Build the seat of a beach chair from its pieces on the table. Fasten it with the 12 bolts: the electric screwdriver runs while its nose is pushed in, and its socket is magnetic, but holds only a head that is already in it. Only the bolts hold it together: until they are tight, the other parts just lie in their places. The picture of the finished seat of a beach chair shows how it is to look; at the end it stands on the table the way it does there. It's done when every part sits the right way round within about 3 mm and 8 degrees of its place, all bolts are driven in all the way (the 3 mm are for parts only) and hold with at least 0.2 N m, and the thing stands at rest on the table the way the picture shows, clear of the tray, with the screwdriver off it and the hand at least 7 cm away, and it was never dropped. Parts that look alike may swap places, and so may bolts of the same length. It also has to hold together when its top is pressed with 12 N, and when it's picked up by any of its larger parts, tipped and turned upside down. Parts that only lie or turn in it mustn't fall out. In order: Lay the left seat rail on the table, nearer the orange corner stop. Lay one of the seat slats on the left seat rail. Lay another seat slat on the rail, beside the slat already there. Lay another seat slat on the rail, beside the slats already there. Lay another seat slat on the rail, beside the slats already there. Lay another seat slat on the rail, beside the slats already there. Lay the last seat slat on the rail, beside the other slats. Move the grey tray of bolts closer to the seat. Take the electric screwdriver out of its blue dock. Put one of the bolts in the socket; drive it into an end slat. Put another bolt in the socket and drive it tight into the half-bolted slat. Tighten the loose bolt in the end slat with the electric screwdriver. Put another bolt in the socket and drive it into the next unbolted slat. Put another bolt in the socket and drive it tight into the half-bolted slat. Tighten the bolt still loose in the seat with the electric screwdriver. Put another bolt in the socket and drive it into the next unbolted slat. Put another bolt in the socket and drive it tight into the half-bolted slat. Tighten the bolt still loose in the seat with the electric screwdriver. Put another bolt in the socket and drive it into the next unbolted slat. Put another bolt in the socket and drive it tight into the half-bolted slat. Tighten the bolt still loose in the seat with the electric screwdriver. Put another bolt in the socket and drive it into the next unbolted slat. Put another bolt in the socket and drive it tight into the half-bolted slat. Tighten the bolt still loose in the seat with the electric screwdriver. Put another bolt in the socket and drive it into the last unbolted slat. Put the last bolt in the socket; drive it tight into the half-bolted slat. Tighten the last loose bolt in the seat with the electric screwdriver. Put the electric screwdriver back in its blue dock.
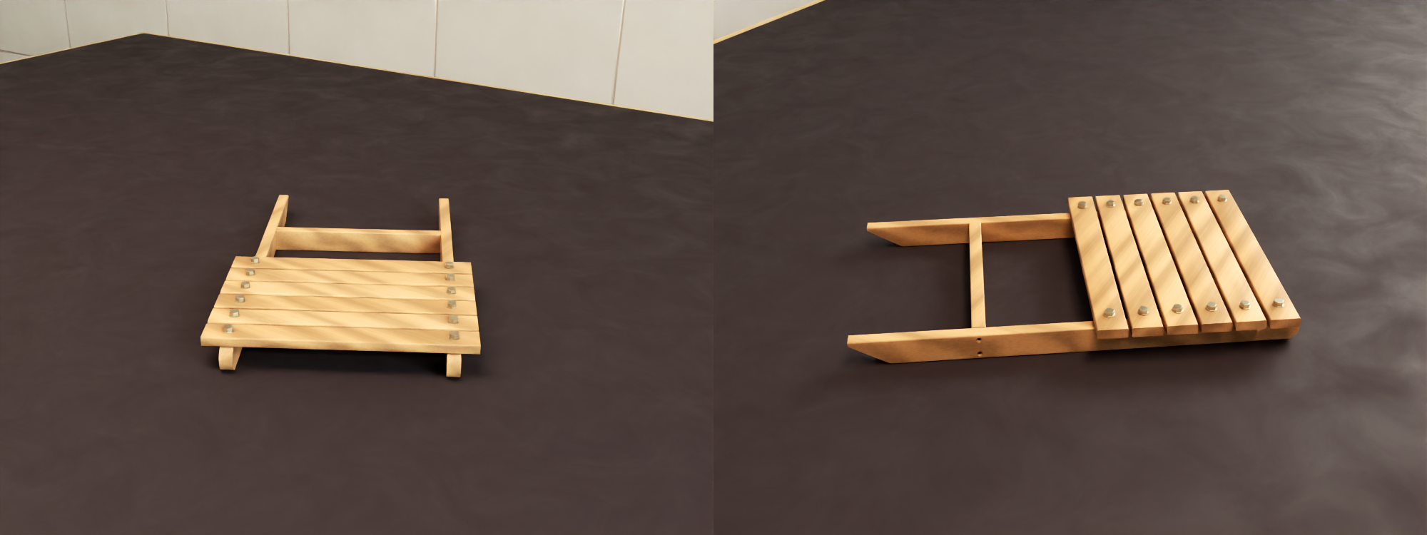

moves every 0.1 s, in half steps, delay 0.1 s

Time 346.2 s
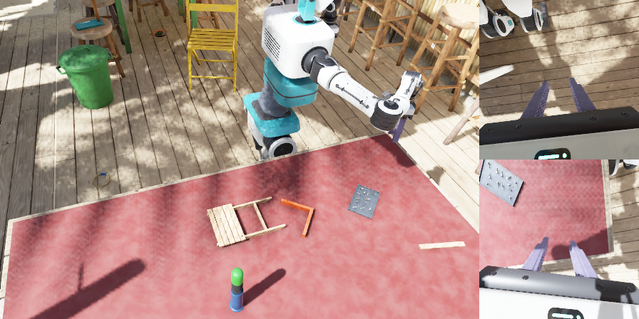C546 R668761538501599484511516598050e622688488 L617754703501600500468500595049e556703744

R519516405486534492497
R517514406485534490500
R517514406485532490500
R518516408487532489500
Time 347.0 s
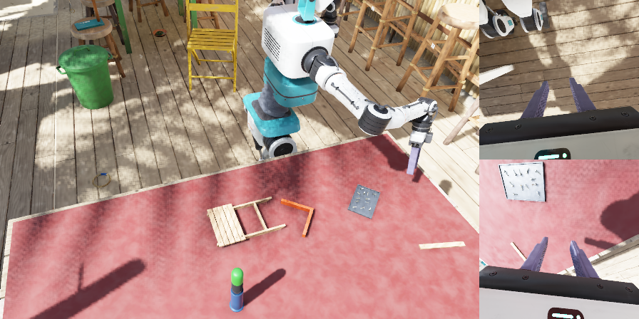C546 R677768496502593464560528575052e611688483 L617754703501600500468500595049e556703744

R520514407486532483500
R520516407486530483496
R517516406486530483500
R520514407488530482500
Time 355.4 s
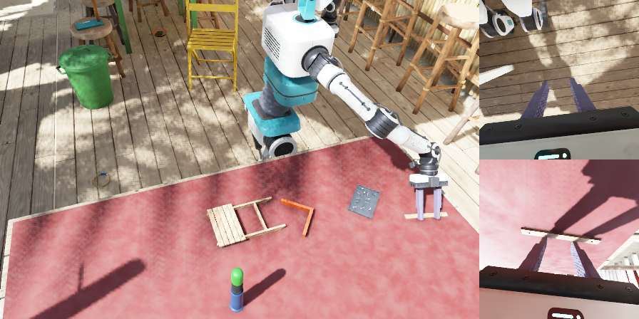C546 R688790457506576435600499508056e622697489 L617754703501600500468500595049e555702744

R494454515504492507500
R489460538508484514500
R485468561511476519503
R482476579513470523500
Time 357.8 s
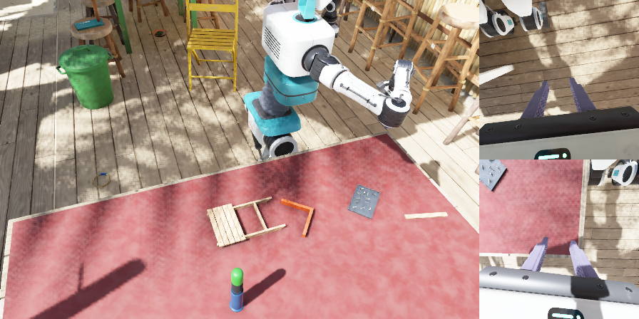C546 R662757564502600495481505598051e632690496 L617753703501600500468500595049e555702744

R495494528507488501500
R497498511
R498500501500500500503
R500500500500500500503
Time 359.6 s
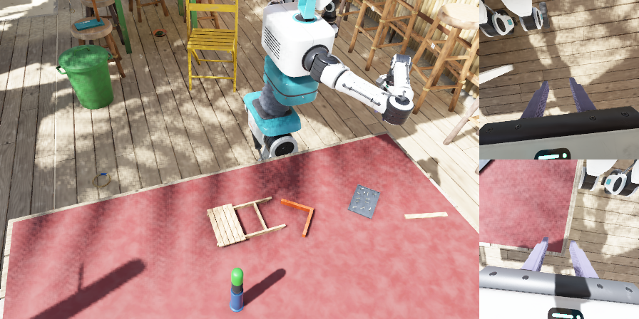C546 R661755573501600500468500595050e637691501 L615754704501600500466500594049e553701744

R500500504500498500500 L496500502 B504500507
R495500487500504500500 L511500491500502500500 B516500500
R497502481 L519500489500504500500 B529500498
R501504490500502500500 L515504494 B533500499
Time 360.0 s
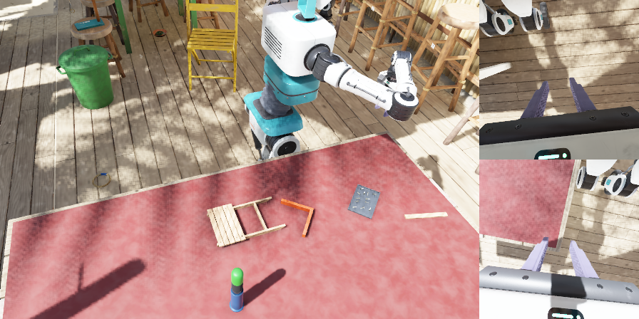C546 R664755578501600500465501594050e644691505 L613753707501600500463500593049e550701745

R501502497500502500500 L506502499 B525500500
L497498499500502500500
hold
hold
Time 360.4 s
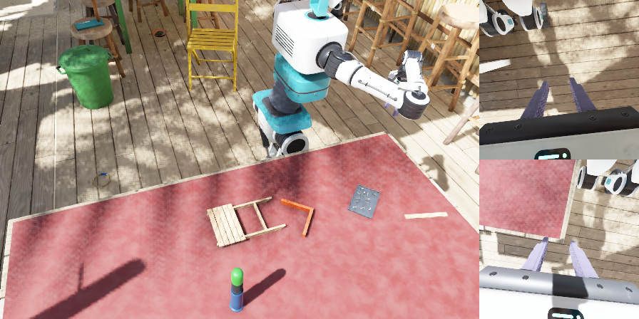C546 R675755580501600500466500594050e652691507 L626754710501600500464500593049e562702749

hold
hold
hold
hold
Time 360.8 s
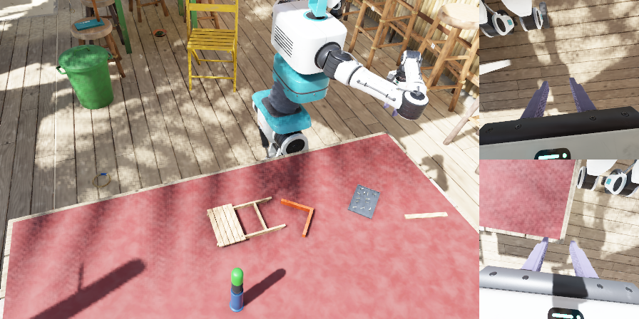C546 R674755580501600500466500594050e651691507 L625754710501600500465500594049e562702748

hold
hold
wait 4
R502502492
R504504477500502500500
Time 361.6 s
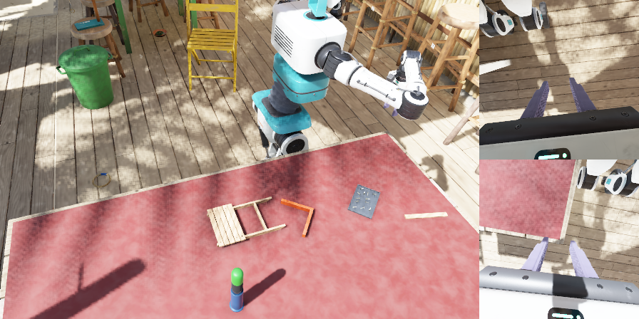C546 R674755580501600500466500594050e651691507 L625754710501600500465500594049e562702748

R506508458
R510512435500504500500
R513516420500506500500
R514518413500506500500
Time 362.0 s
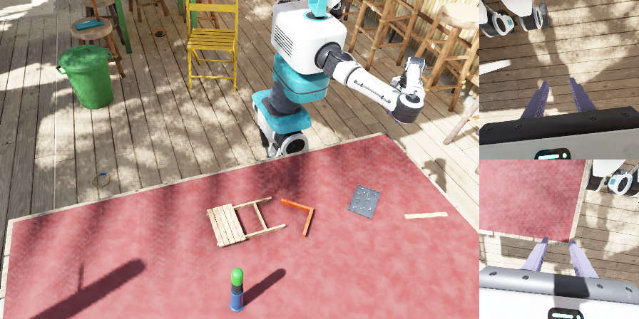C546 R676757569501600500469500595050e645690501 L625754710501600500465500594049e562702748

R513520408500506500500
R513518408500506500500
R514518410498506501500
R514518410497506499500
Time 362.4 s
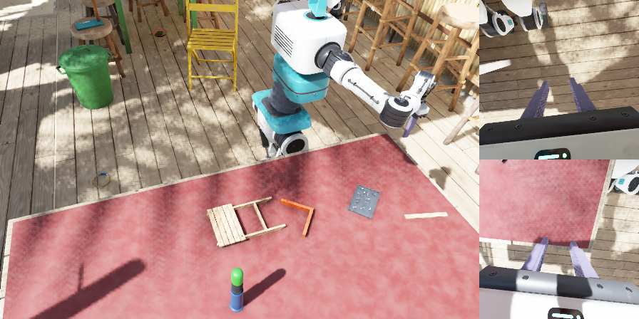C546 R679761549501600500473500596050e631687491 L625754710501600500465500594049e562702748

R513520408499506498500
R515520407500506500500
R516520409498506501500
R517520411497506499500
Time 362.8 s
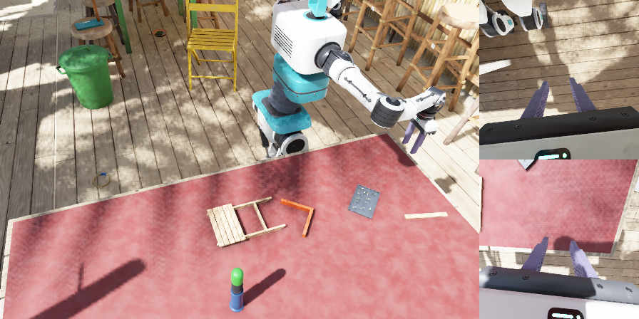C546 R683766528500600500477500597050e622683487 L625754710501600500465500594049e562702748

R514518410499506498500
R513516408500508500500
R513518408500508500500
R515518407497506499500e495506498
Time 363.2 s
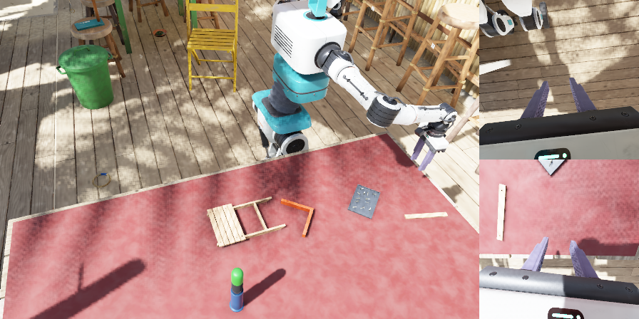C546 R687770508500600500482500598050e618682486 L625754710501600500465500594049e562702748

R513518408497506499500
R514516410499506498500
R514518410500506500500
R514518410498506501500
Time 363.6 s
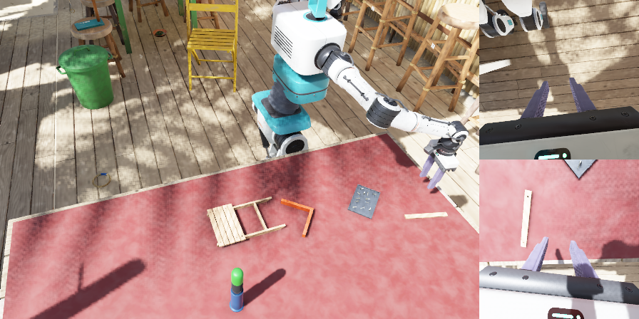C546 R690774488501600500487500599050e618683486 L625753710501600500465500594049e562702748

R514518413497506499500
R511516416497506499500
R510514431
R508510452499502498500
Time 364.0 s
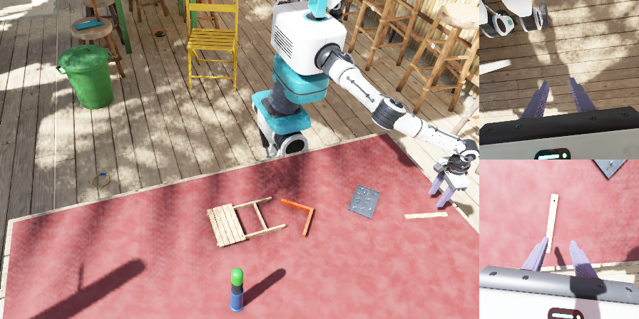C546 R693778469500600500491500600050e624686488 L625754710501600500465500594049e562702748

R504506475499502498500
R501502490
R502500499
hold
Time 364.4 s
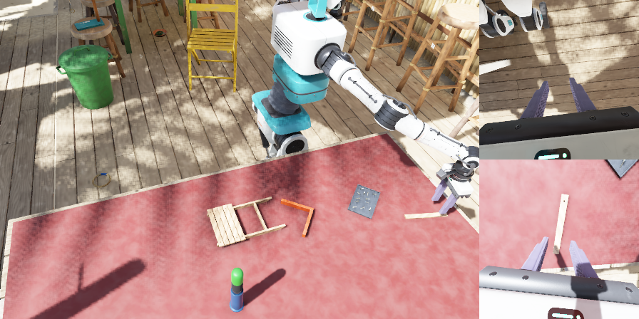C546 R694779464501600500492500600050e627688489 L625754710501600500465500594049e562702748

hold
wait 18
R500502500500500500495
R493510499
R483522498498500501487
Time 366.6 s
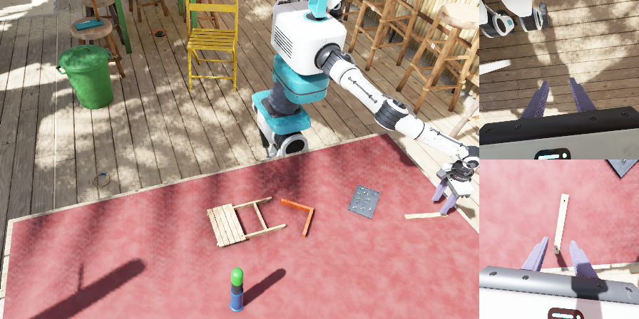C546 R694779464501600499492501600050e627688489 L625754710501600500465500594049e562702748

R473536497
R467548498500502500497
R471548498
R479540495
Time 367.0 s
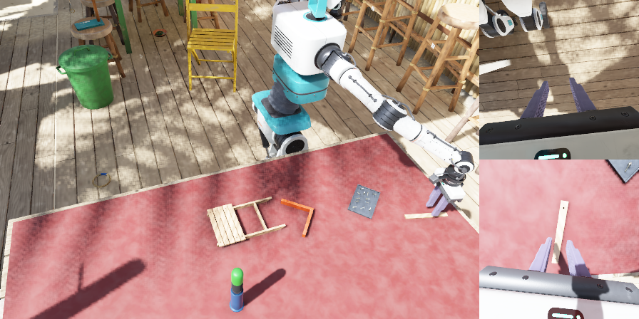C546 R689787464500600499493501600034e625687488 L625754710501600500465500594049e562702748

R490528499
R497516499
R500508500
hold
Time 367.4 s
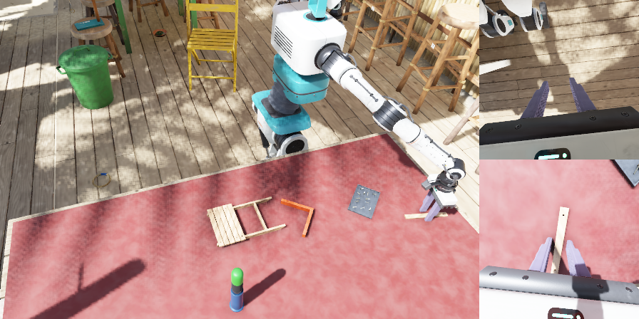C546 R686793463500600499493501600034e626688489 L625754710501600500465500594049e562702748

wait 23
R500500500500500500466
hold
hold
hold
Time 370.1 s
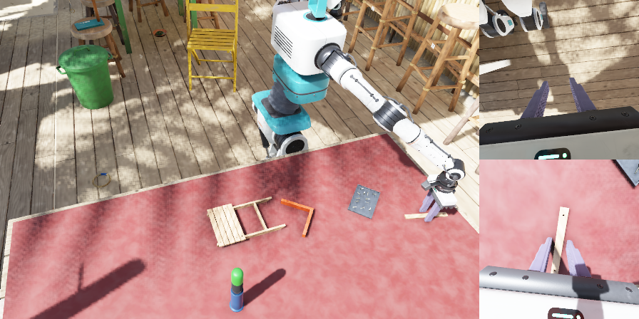C546 R686794463500600499493501600034e626689489 L625754710501600500465500594049e562702748

hold
hold
hold
R500492500
R500482500
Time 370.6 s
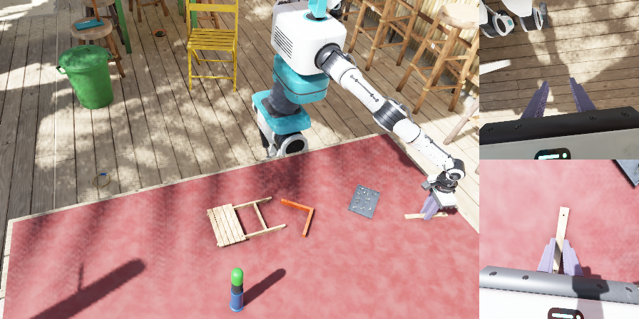C546 R686793463500600499493501600017e626689489 L625754710501600500465500594049e562702748

R501466502
R499452507
R497450527501498502500
R496456550501496502500
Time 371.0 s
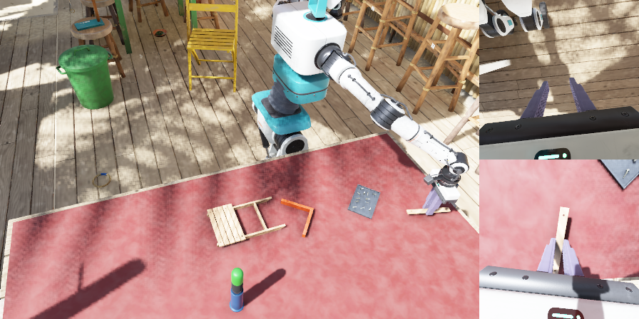C546 R686785464500600499493501600017e623686487 L625754710501600500465500594049e562702748

R495468574500494500500
R492474589500494500500
R491478596503494501500
R494478597503494501500
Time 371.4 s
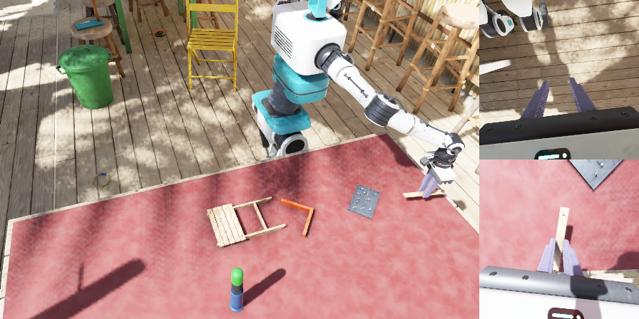C546 R685778482501600498488502599017e616680485 L625754710501600500465500594049e562702748

R493478595503494501500
R490478594501494502500
R491480596501494502500
R491480596503494501500e507512501
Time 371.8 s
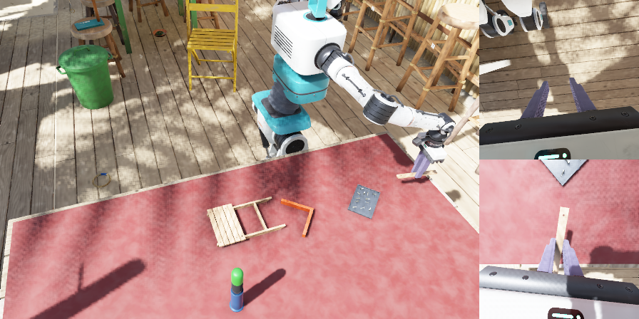C546 R682773503500600498484502599017e614678485 L625754710501600500465500594049e562702748

R491478596503492501500
R493476595500492500500
R491478596500494500500
R491478596503494501500
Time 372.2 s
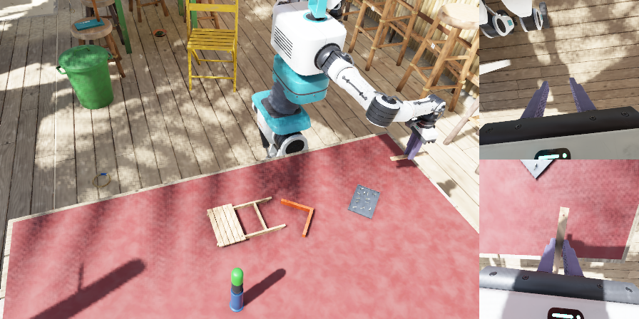C546 R680768524501600498479502598017e617681486 L625754710501600500465500594049e562703748

R490478594503494501500
R490478594501494502500
R493478595501492502500
R493478595501492502500
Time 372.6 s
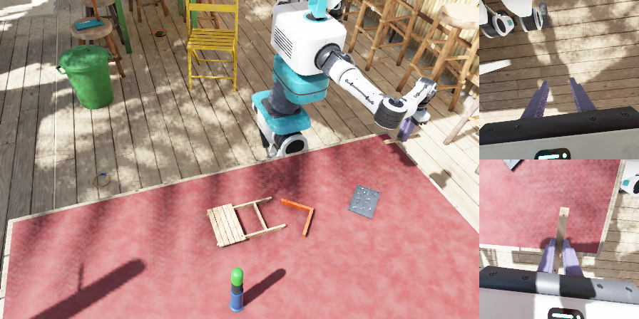C546 R677763545500600499474501597017e625686489 L625754710501600500465500594049e562703748

R491478596500494500500
R494478597502494499500e570524544
R494480592502494499500
R494480585500494500500
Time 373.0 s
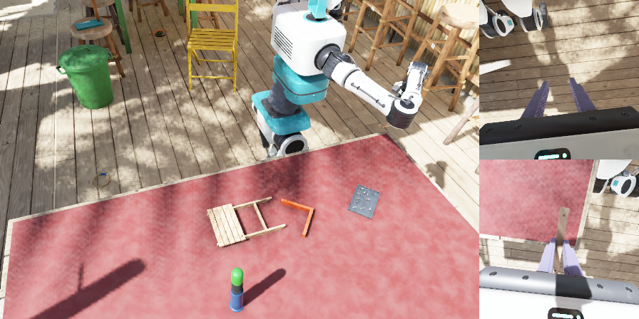C546 R676758566501600499469501595017e640692497 L625754710501600500465500594049e562703748

R494486567501496502500
R496490546501496502500
R497494524
hold
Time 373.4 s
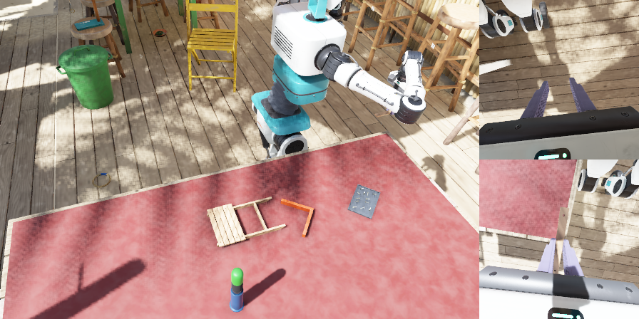C546 R674755579500600499466501594017e651696507 L625754710501600500465500594049e562703748

hold
hold
hold
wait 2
R498500496 L502500499 B500500495
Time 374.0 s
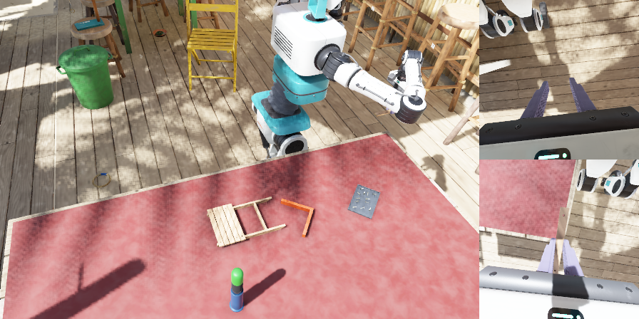C546 R674755580500600499466501594017e652696508 L625754710501600500465500594049e562703748

R496500489500502500500 L508500493500502500500 B500500486
R493500483500506500500 L517500489500504500500 B500500483
R496500489 L511500491500504500500
R502500504500498500500 L497500504500500500500 B495500498
